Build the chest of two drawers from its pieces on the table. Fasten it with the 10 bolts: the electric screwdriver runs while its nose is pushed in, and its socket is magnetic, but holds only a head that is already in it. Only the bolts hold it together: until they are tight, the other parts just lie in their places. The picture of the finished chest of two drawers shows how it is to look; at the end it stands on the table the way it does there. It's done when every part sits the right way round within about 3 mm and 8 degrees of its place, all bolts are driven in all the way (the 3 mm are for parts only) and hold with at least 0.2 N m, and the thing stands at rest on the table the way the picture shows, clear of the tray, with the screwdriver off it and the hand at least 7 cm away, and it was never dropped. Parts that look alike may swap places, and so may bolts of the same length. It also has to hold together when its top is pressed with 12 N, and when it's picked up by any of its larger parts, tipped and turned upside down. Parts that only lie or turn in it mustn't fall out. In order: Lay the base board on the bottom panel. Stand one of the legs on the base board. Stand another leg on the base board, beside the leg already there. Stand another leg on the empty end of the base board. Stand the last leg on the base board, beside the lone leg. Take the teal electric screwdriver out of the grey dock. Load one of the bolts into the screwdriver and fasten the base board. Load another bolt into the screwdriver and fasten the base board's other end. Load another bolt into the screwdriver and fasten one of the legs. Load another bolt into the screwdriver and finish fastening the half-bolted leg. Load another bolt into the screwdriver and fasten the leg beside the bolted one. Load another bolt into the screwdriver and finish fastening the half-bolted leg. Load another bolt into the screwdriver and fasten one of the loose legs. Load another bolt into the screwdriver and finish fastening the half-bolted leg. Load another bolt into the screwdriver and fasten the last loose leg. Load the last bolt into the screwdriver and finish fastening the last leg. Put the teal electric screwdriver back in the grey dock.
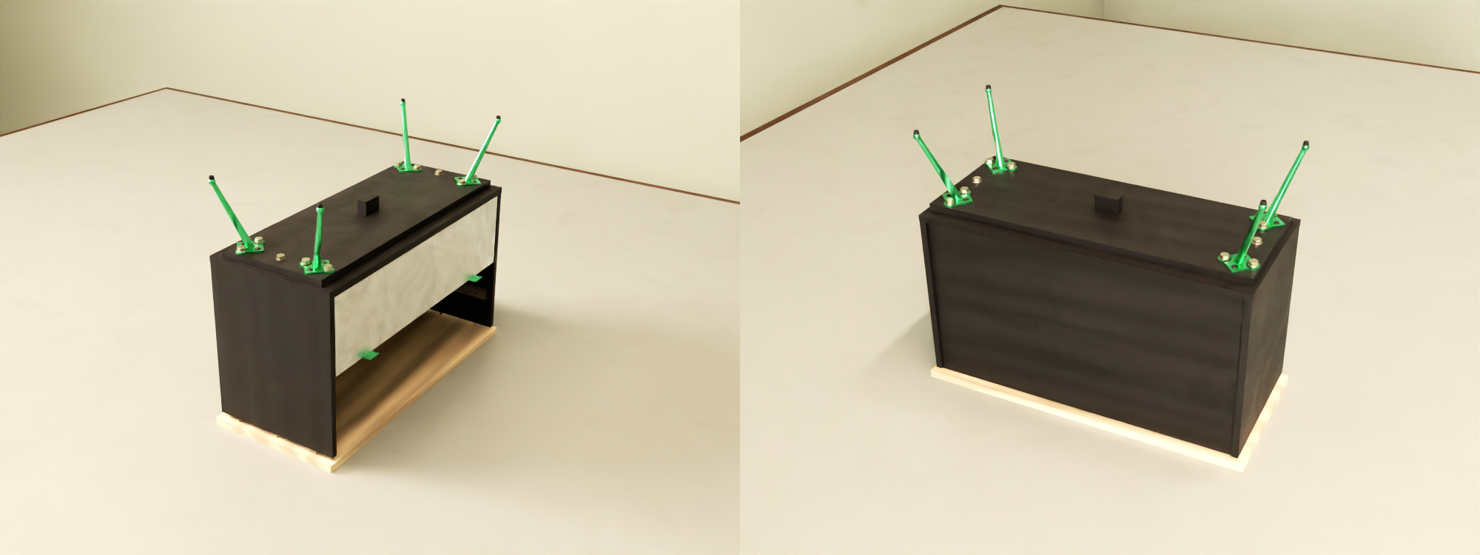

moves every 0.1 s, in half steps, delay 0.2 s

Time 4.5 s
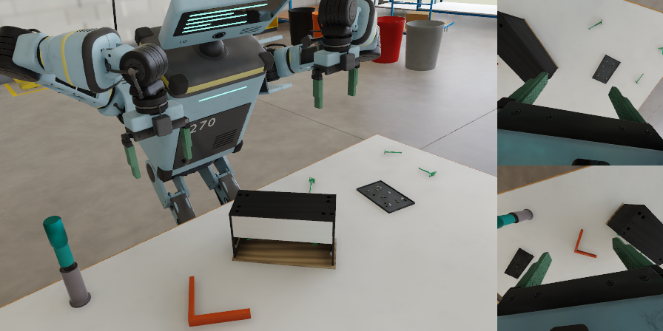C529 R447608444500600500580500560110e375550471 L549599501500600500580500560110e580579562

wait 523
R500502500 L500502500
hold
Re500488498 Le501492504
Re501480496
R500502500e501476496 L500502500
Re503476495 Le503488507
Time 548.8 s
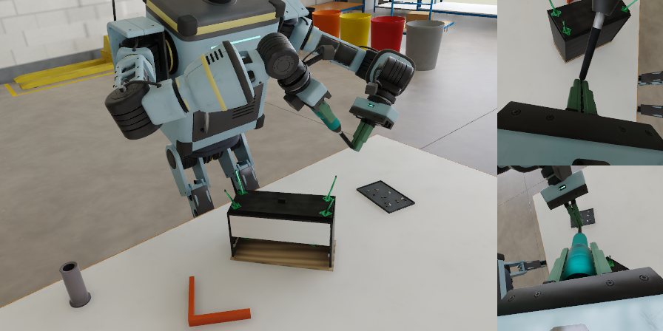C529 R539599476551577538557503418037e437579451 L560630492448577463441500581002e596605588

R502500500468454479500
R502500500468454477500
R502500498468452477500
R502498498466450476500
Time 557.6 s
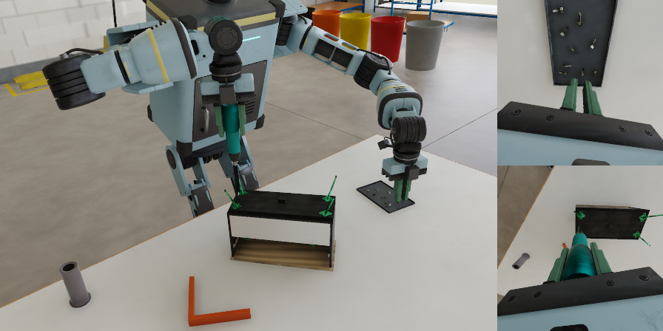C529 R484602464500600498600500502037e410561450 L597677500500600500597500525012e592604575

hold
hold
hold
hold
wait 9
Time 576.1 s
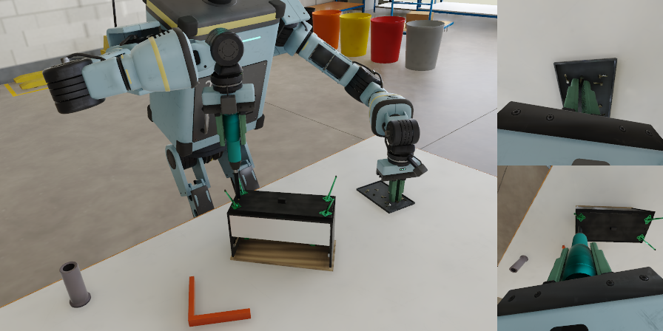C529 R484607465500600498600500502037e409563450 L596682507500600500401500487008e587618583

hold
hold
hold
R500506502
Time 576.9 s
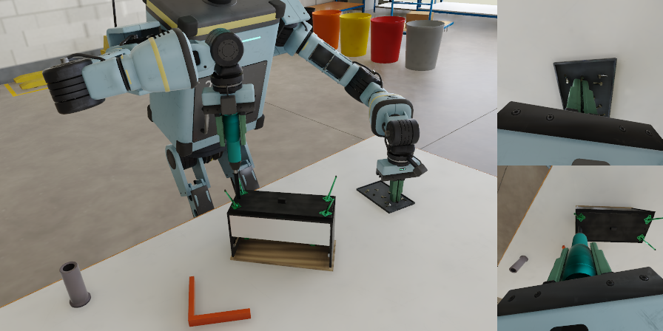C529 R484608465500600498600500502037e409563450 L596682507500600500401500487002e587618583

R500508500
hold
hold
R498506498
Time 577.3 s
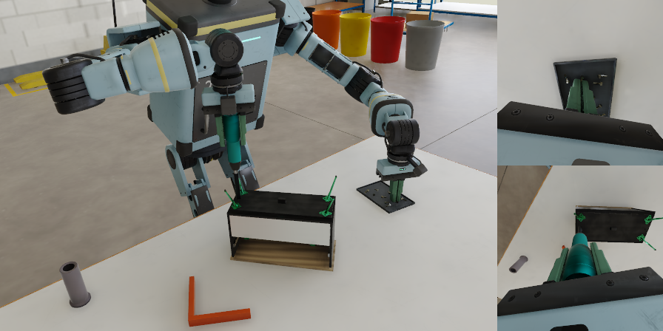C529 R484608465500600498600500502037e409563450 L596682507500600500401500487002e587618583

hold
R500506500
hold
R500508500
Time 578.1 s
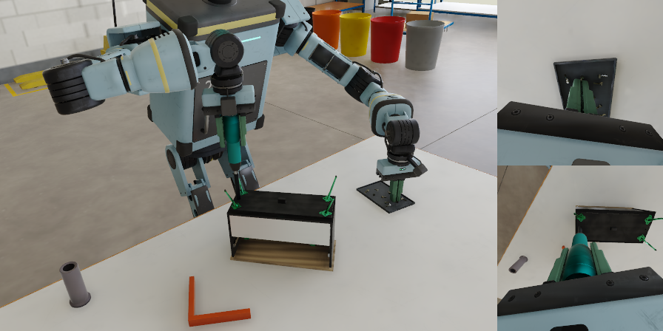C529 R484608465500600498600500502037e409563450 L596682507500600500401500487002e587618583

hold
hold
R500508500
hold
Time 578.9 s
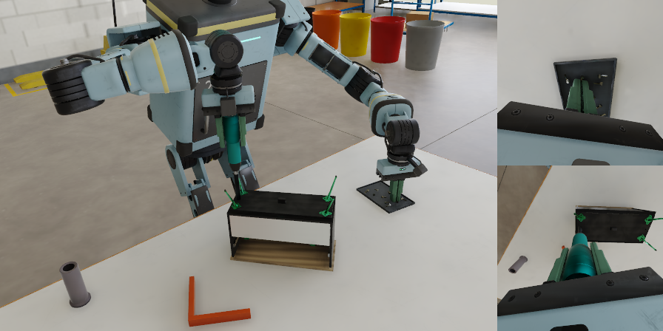C529 R484608465500600498600500503037e409564450 L596682507500600500401500487002e587618583

hold
hold
hold
R500510500
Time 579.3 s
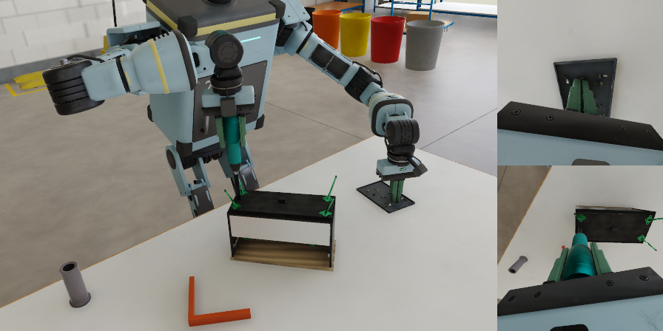C529 R484608465500600498600500502037e409564450 L596682507500600500401500487002e587618583

hold
hold
hold
R498508500
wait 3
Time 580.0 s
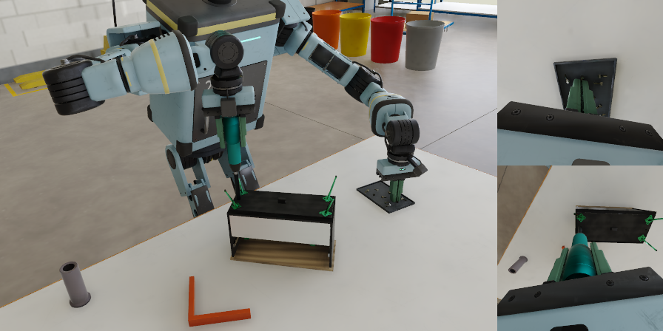C529 R484609464500600498600500502037e409564450 L596682507500600500401500487002e587618583

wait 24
L498496500
L498486502
L489472496497504503500
L476460487497510505500
L458454475494518509500
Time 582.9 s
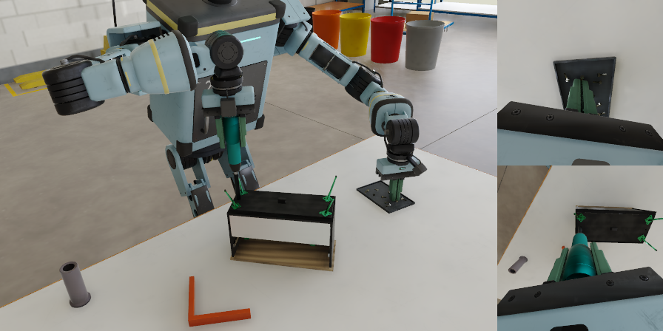C529 R484609464500600498600500502037e409564450 L595680507500600500401500487002e588617584

L440454467491524512500
L430454463489528514500
L430454456488530516500
L432454455486530516500
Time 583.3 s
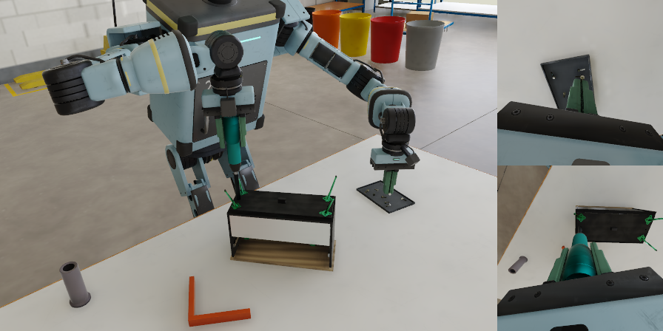C529 R484609464500600498600500502037e409564450 L585670502492600495400492502002e588616581

L432452457484530515500
L429452458485530513500
L428452456483528513500
L428454456483528513500e478500469
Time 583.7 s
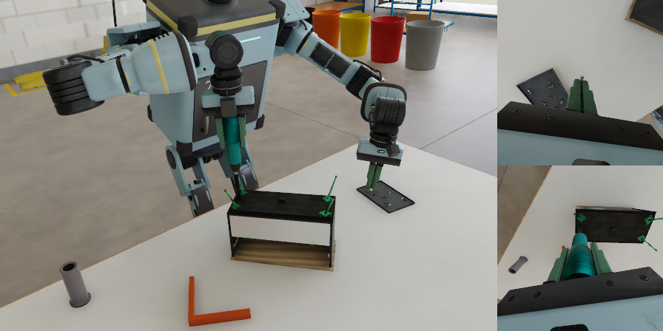C529 R484609464500600498600500502037e409564450 L570660492479597488405483526002e586614574

L429456458481528512500
L427456458481528512500
L425456457479528510500
L425454459478528509500
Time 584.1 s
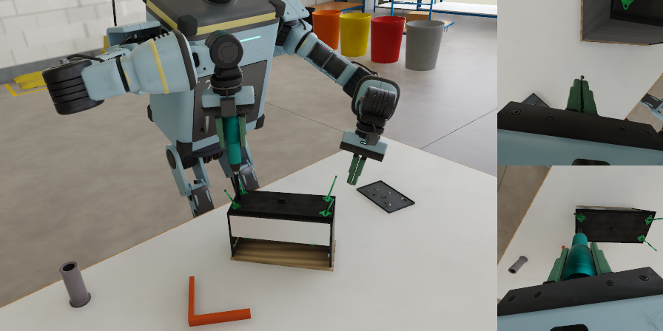C529 R484609464500600498600500502037e409563450 L554649483468593481415480548002e582614567

L424454461478526509500
L426452462478526509500
L429452460478526508500
L431452459476524507500
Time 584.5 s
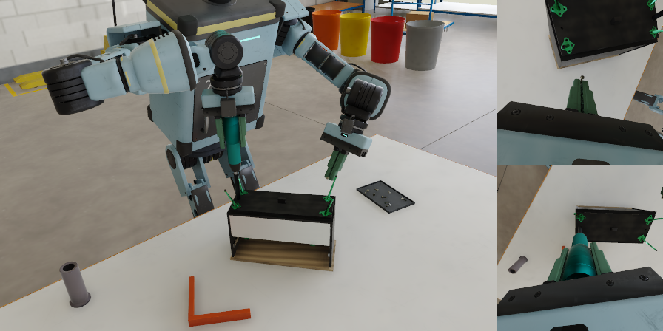C529 R484609464500600498600500502037e409563450 L537639474456586474428484568002e577613560

L429452458476524509500
L433464461478520508500e464502468
L438484466481516504500
L449512471487510503500
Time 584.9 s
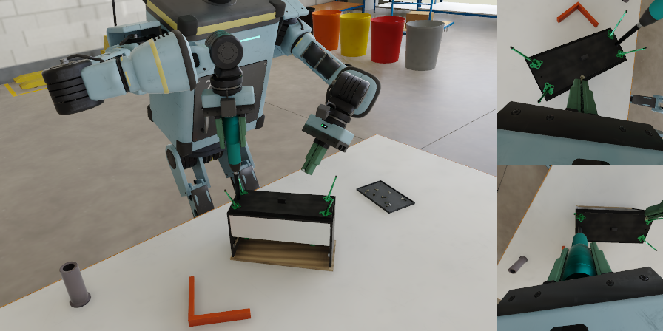C529 R484609464500600498600500502037e409563450 L522629466446578469443493582002e570611552

L458538475493506503500
L468550479
L475548482498500500500
L486538487
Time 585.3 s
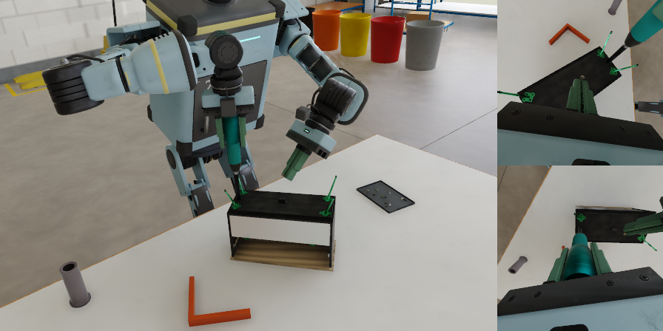C529 R484609464500600498600500502037e409563450 L511633460442574467449499586002e563614549

L493530494
L497520497
L498512498
L500508498
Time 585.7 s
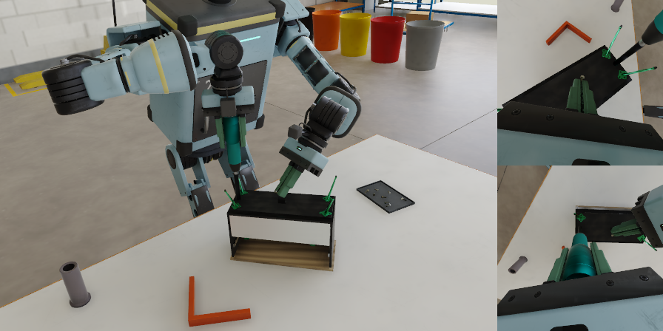C529 R484609464500600498600500502037e409563450 L508641457442574466449500586002e560616549

hold
hold
hold
hold
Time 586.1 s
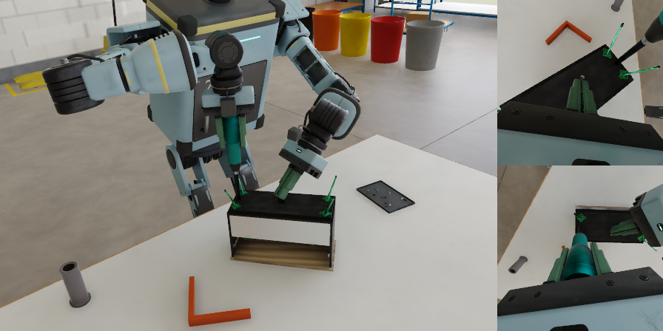C529 R484609465500600498600500502037e409563450 L508641457442574466449500586002e560616549

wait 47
R500504500
R500488500
R498468500
R498442500
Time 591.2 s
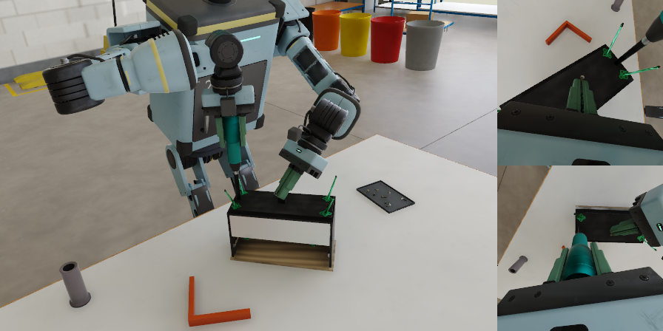C529 R484607465500600498600500502037e409563450 L508641457442574466449500586002e560616548

R500422498 L500506500
R506422501502500498500 L502496502
R516430503503500497500 L503482503
R528450504506500491500 L511464506
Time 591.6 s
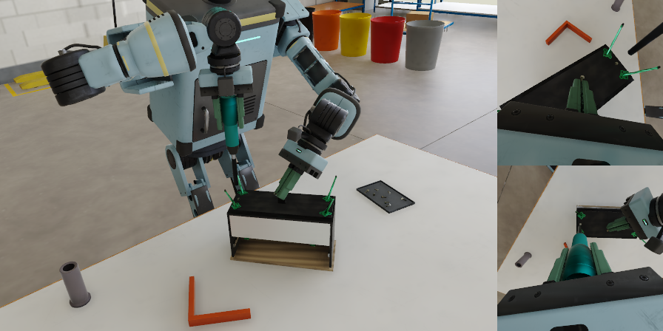C529 R484593465500600499600500502037e410557451 L508640457442574466449500586002e561616548

R538470506509500486500 L520456512
R548488506512500484500e515498499 L527456518
R556498508514500483500 L536458524
R558502508514500481500 L549468531502498500500
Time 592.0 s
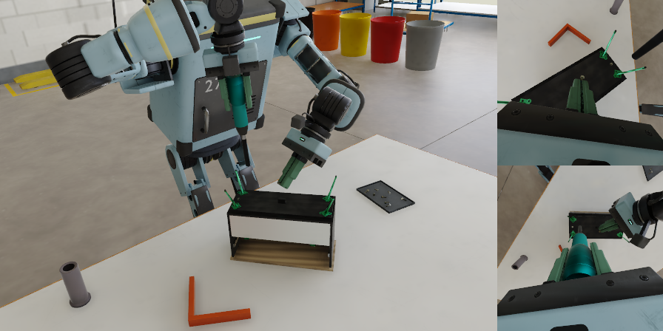C529 R492586466509599505600491502037e414555451 L512632460443575466449500586002e565613549

R555504510514500481500 L559484541502496498500
R555502510512500482500 L573496550500496498500e546514551
R555502510512500482500 L584504557502496498500
R558504508514500481500 L585508559502496500500
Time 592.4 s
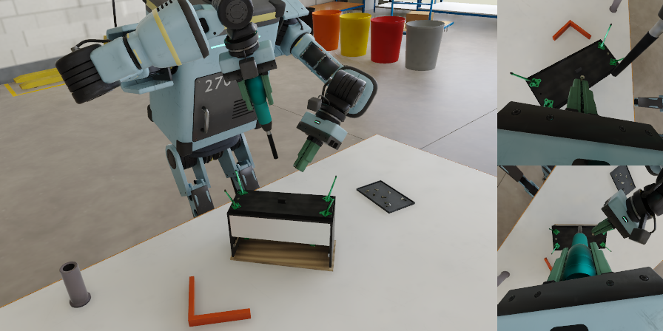C529 R504586468523596516597477500037e419558450 L525627468444575465447500585002e574613557

R558504508514500481500 L581506560500496498500
R557508510514500481500 L582510558502494498500
R559508513514500481500e521520498 L582510556502494498500
R559510513514500481500 L577510549502496498500
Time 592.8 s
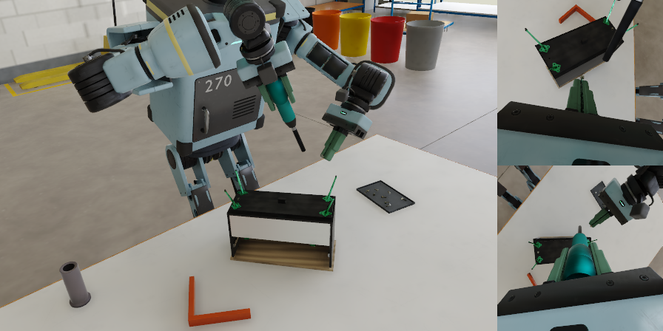C529 R517588470536590526593463497037e424563449 L543629481447576463443500582002e584615572

R558512515512500482500 L565508542502496498500
R554516514512500484500 L547506530
R550518515511500486500 L530506523
R538522514508500490500 L516504512
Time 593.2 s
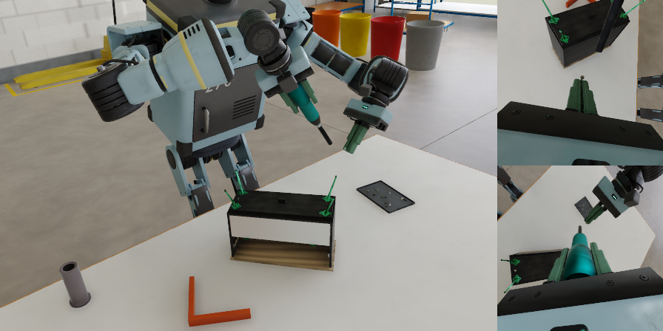C529 R530591473547581534588452493037e430569449 L557630490448577462441500581002e590614583

R528522514
R518518510
R511512506
hold
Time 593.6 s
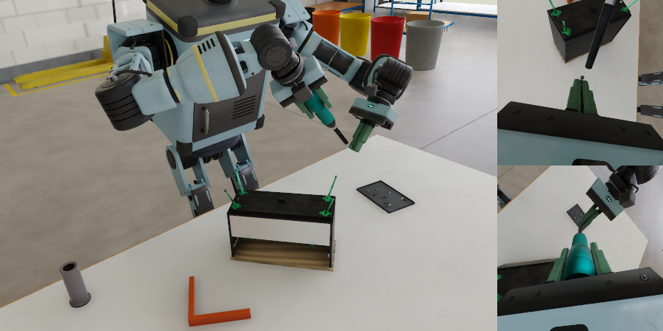C529 R537596476551578537585448491037e434573450 L560630492448577463441499581002e591614585

R500500500
hold
R500498500500500498500
hold
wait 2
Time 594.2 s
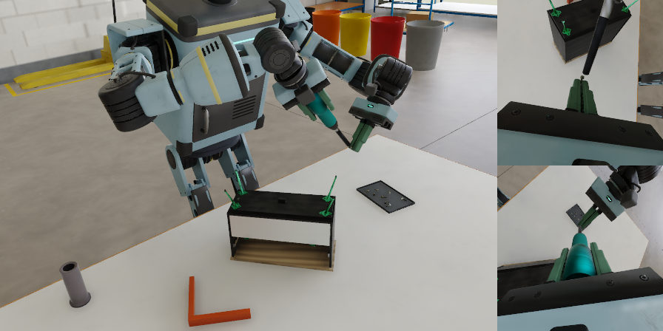C529 R537596476551578537585448491037e434573450 L560631492448577463441499581002e591614585

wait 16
L500498502
hold
L500500500
hold
hold
hold
hold
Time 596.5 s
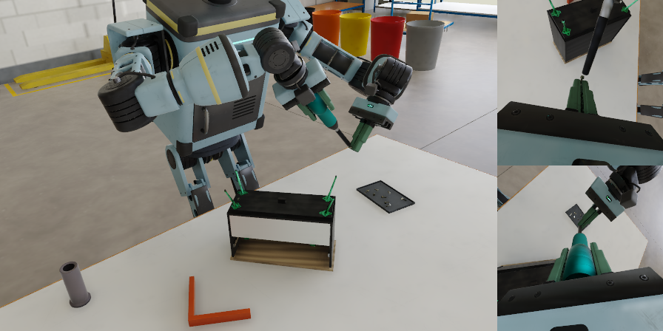C529 R537596476551578537585448491037e434573450 L559630492448577463441499581002e591614585

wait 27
R500500500
R502504500
R504510499500502500500
R504510501505508503500
R502506502512516509500
R500504502516524512500
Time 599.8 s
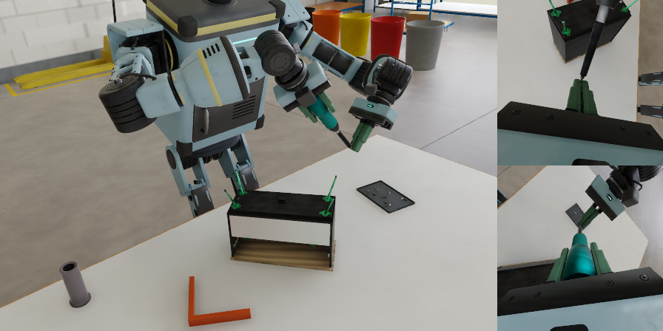C529 R538598476551578536585449488037e435574450 L559630492448577463441499581002e591614585

R500504500518528512500
R501502496520528512500
R505498497519528514500
R503496503517528514500e504484501
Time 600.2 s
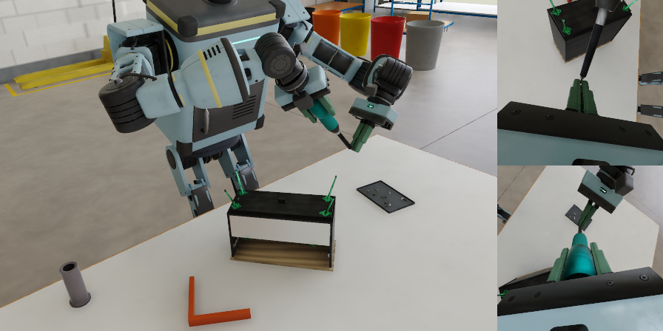C529 R538599476551577537585460466037e434574450 L560631492449577463441499581002e591614585

R502496509518528512500
R498498508522532513500
R495502505523534515500
R496500501527538518500
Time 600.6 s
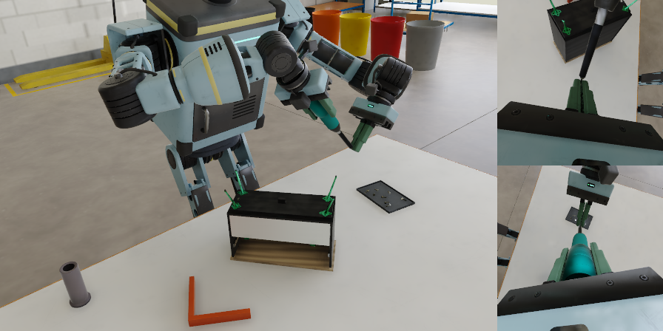C529 R538598476551578537578476442037e435571450 L560631492449577463441499581002e591614585

R498500500530542521500
R502500500532546523500
R502498502532546523500
R500498502530546523500
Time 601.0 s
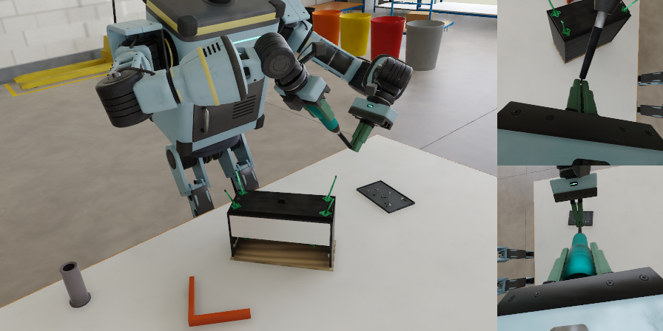C529 R538599476552577537557501418037e434570450 L559630492448577463441499581002e590614585

R500500502530546523500
R500500500532546521500
R500498500532546523500e498484500
R500498502532546523500
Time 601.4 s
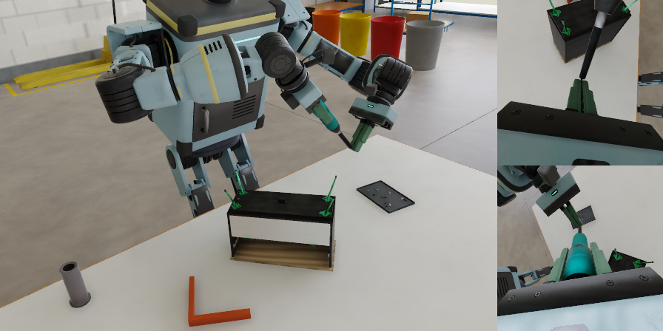C529 R538599477551577537523529407037e434569450 L560631492449577463441499581002e591614585

R500498502532548523500
R500498502532550523500
R500498502532548523500
R500498502521530515500
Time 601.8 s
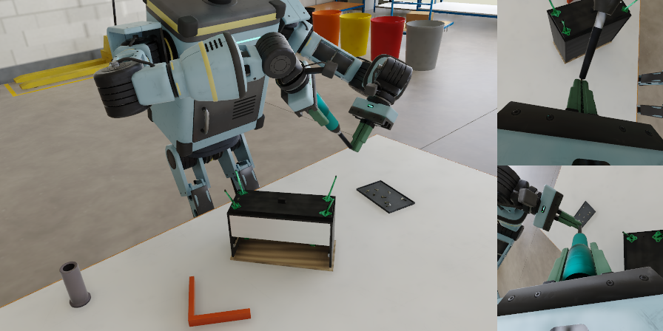C529 R538599477551577537483551416037e433565450 L560630492449577463441500581002e591614585

R500498500507512506500
hold
hold
hold
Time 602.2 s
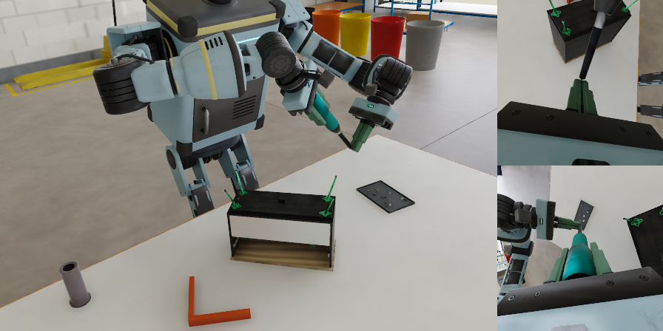C529 R538599477551578537468557424037e433564450 L559630492448577463441500581001e591614585

hold
hold
hold
hold
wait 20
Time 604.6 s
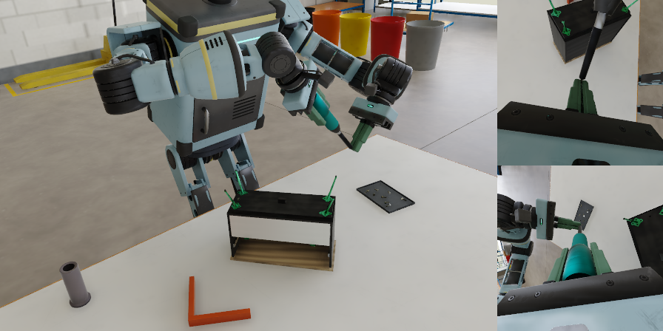C529 R538599477551577537468557424037e433565450 L559630492448577463441499581001e591614585

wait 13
L500500500500498500515
L500500500500498500511
hold
hold
hold
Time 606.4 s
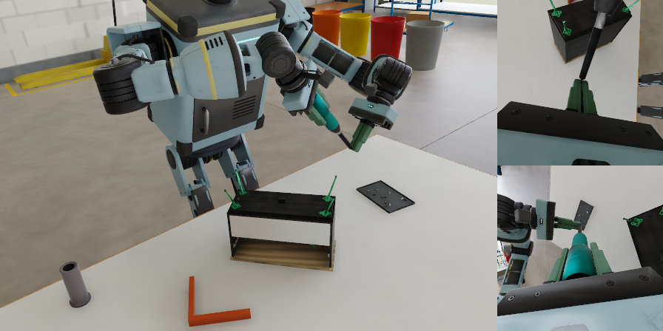C529 R538599477551578537468557424037e433565450 L559631492449577462440499580001e591614585

hold
hold
R496492499 L503496505
R491486494 L510496510502500498500
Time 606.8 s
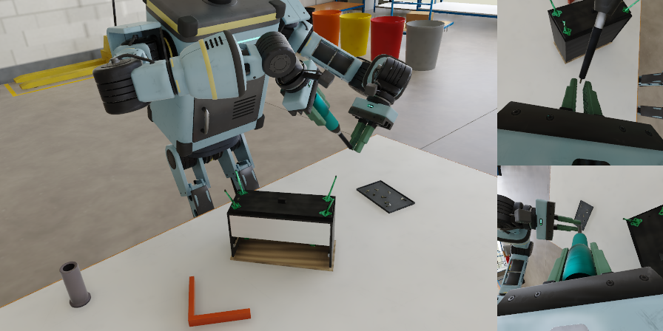C529 R538599477551578537468557424037e433564450 L559631492449577462440499580012e591614585

R489478485497500503500 L521506519508496493500
R489472477494500509500 L529524529514492491500
R492470472491500514500 L534550534521488488500
R493474468488500520500 L535572538524484483500
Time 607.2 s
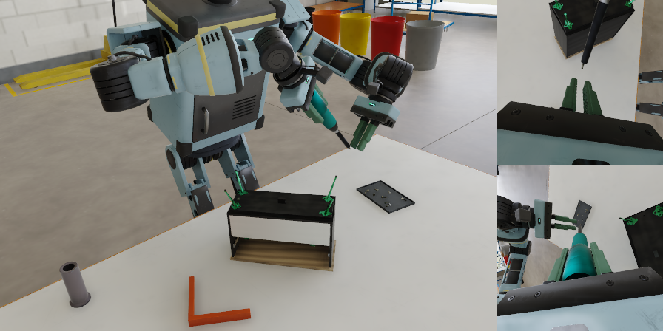C529 R536595474549580535466554423037e433562450 L563632496453581465438497578012e592613588

R497478465483500523500 L536580541527482481500e497510522
R500478463482500525500 L538576541527480479500
R500482461482500525500 L539576539525480479500
R502486462482500525500 L537576539523480478500
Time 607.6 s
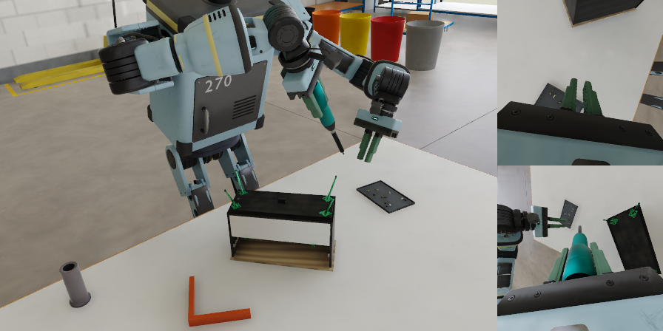C529 R535590466534591525458538418037e440553453 L571648504469592477427492568012e592614592

R504486464482500525500 L535576538523480478500
R505486466480500524500 L535576536522480476500
R505492466480500524500 L533572536519480478500
R505498468483500523500 L529564535519482479500
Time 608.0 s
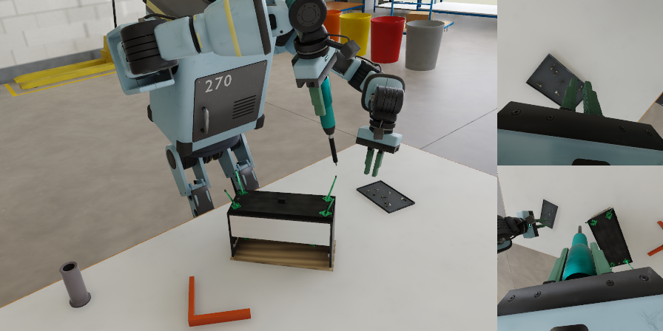C529 R535587458515598512453518414036e451547458 L579665512487599490417495555012e592616595

R504510472486500519500 L523548527514488484500
R503524478488500516500 L515528517508492490500
R503540488494500509500 L508514510
R503548495497500503500 L502504502500498498500
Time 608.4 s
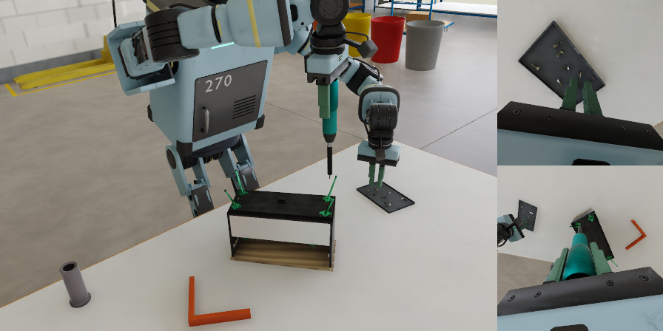C529 R536589452500600502451501413037e461545463 L585676518499600499411500546012e590618595

R501548496
R498540498
R500526500
R499514504
